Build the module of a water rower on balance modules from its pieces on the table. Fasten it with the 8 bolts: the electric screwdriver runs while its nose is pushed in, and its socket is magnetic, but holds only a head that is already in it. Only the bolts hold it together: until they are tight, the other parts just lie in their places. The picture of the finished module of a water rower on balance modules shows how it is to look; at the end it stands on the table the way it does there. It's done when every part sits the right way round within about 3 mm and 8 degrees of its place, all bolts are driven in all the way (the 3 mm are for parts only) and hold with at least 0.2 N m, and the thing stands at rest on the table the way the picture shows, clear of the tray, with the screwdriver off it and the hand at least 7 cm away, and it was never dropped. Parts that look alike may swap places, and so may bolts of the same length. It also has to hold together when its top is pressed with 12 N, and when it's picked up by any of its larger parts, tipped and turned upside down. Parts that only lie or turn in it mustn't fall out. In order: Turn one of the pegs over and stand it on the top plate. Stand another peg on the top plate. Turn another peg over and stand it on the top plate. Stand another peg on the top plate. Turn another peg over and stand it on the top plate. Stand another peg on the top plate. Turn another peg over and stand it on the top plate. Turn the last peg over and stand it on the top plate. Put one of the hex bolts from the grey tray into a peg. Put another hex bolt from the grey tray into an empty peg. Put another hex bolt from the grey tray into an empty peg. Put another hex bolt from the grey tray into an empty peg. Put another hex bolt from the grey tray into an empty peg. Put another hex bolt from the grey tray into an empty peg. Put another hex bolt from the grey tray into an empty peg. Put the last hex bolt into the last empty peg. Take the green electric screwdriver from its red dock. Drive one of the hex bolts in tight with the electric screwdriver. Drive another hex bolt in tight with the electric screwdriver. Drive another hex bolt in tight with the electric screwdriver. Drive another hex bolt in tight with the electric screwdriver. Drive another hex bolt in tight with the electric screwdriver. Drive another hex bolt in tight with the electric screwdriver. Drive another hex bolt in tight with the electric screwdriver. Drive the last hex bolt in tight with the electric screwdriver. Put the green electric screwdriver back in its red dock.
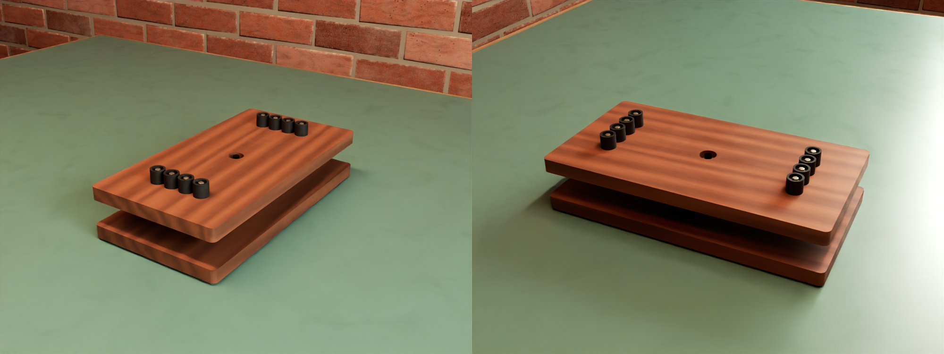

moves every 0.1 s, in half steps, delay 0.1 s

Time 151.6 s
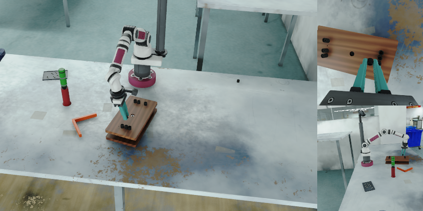C538 R472774569515599507479510403017

R469506485506506562500
R472508487504506556500
R480510489502506546500
R488510494503504532500
R492508496501502518500
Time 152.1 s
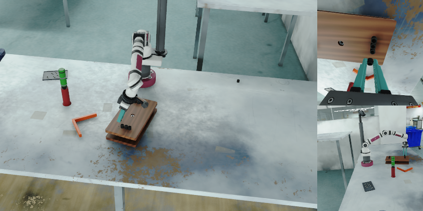C538 R463775566466593512470501405017

R496506500500500508500
hold
hold
R500500500
hold
hold
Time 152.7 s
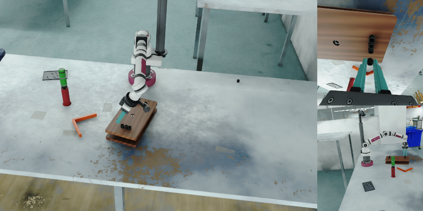C538 R462776565458590512469499405017

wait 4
R500502500
R500508500502500500500
R500514500
R500520500
R500524500500498502500
R500524500
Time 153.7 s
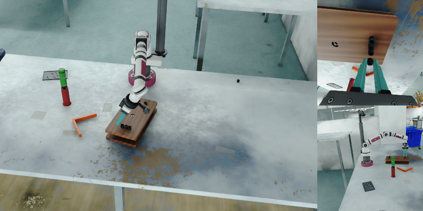C538 R462779566458590513469500405017

R500520500
R500514500
R500508500
R502504500
hold
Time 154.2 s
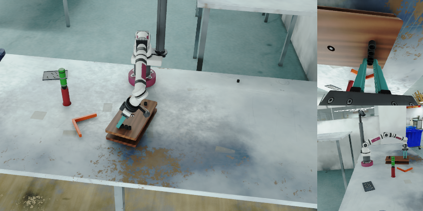C538 R462783565458590513470500405017

R500502500
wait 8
R500502500500500500515
R500502500500500500510
hold
hold
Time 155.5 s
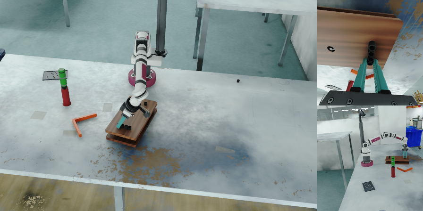C538 R462784565457590513470500405021

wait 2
R500498500
R500492500
R500486500
R500478500
R506470504
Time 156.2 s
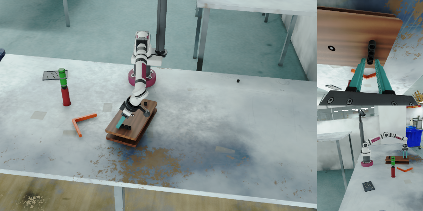C538 R462782565458590513470499405027

R519466515502498498500
R537466525504494494504
R559476538506492492500
R574486547506490492500
R584494555506490490500
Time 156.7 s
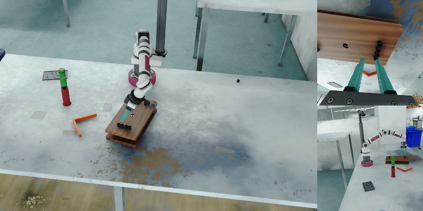C538 R470775570460591513474502403031

R586498559508488488500
R588500561508488488500
R590502563508488488500
R590506563509488486500
R590508561509488486500
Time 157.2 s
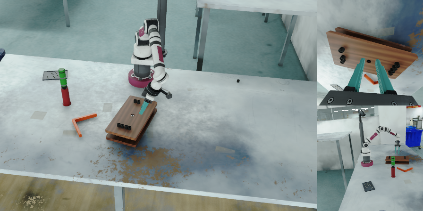C538 R492774585466593513485509401031

R588504561507488486500
R588502563507486486500
R590502565507486486500
R590504565507488486500
R590508563507488486500
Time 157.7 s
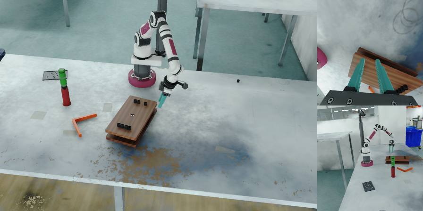C538 R515775602474596514499515401031

R590512561505486486500
R590512561505486486500
R592508559505488486500
R592506559505488486500
R594504561505486484500
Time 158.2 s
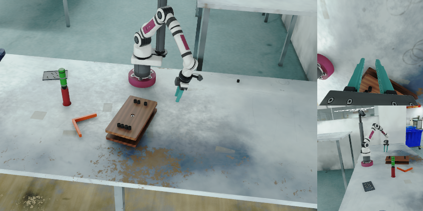C538 R538777618483597515513517402031

R592502563505486484500
R590502563505488484500
R588502563505488484500
R588504565505488484500
R586502567503486484500
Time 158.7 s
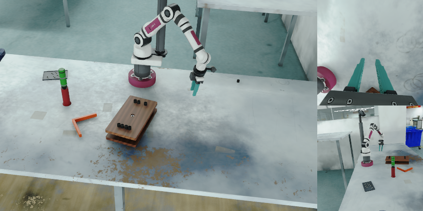C538 R561778634492598516526517405031

R584502567503486484500
R588500567503486484500
R590500567503488484500
R588504567503488484500
R590508567503488482500
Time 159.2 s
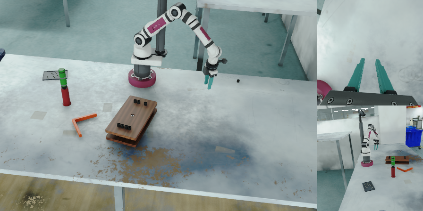C538 R583778651502599517540515409031

R590508567503486482500
R592506565503486482500
R592504565503488482500
R592504569503488480500
R589506571503488480500
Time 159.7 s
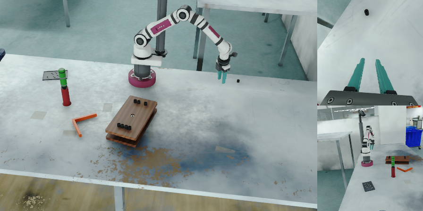C538 R606780668513597519552510415031

R585508571503486480500
R583508571501486480500
R584506567501488480500
R578504557503490480500
R566502546503492482500
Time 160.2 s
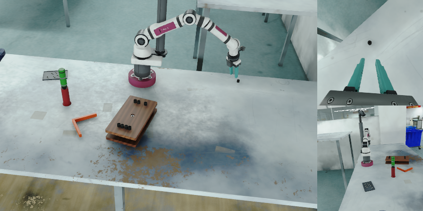C538 R628781686525594522562502422031

R549500534500494488500
R531500521500496492500
R516502511
hold
hold
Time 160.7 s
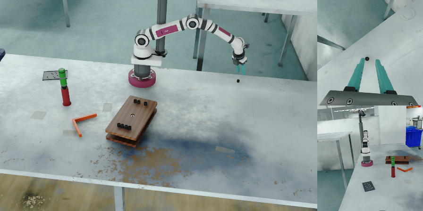C538 R639782694531592524566497425031

hold
hold
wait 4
R500500500500496500500
R498500500500492500500
R494500500500486500500
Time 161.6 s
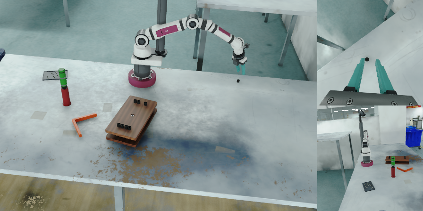C538 R639782694532592524567497426031

R492500502500480500500
R492500502500474500500
R492500502500474500500
R492500500500478500500
R494500500500486500500
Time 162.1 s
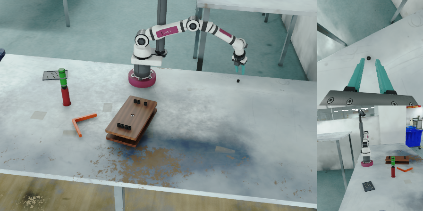C538 R637782694527592530579496439031

R498500502
R500500502502498500500
hold
hold
R500500500
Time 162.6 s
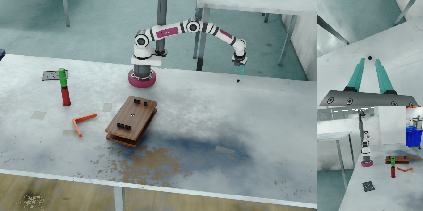C538 R636782694525592532583497445031

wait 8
R500502500502500498500
R500506500506500494500
R502512500512500492500
R502516500518500489500
R502522500523500485500
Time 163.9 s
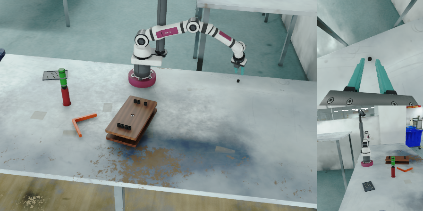C538 R636783695528588537583497444031

R500524498527500481500
R498522498525500481500
R498518498521502483500
R500512500516502489500
R500508500510500492500
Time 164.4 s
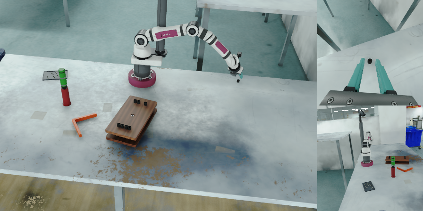C538 R636788695541574554582496443031

hold
R500502500
hold
hold
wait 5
R502504502
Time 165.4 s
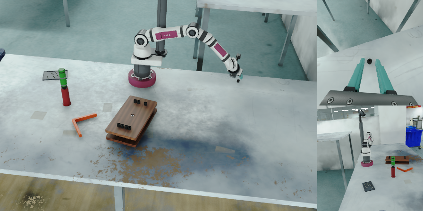C538 R636789695542571556582496443031

R504510506
R504520508502502500500
R506524508
R506528508
R506528508
